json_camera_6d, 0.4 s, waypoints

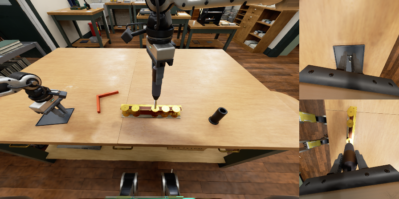R 26 -79 359, 0 67 74, -26 -72 65, 37. L -452 73 519, 0 67 74, -16 73 -66, 14. Base. Head 0 48. Camera 459, 0 -67 -74
{"right": {"position": [0.026, -0.079, 0.359], "rotation": [-0.966, 0.194, -0.173, -0.260, -0.717, 0.646], "gripper": 0.037}, "left": {"position": [-0.452, 0.073, 0.519], "rotation": [0.987, 0.118, -0.110, -0.161, 0.732, -0.662], "gripper": 0.014}, "base": [0.000, 0.000, 0.000], "head": [-0.002, 0.838]}

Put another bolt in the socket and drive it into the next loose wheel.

{"right": {"position": [0.026, -0.077, 0.361], "rotation": [-0.966, 0.194, -0.173, -0.260, -0.719, 0.644], "gripper": 0.027}, "left": {"position": [-0.452, 0.065, 0.528], "rotation": [0.976, -0.164, 0.144, 0.218, 0.723, -0.655], "gripper": 0.000}, "base": [0.000, 0.000, 0.000], "head": [0.000, 0.838]}
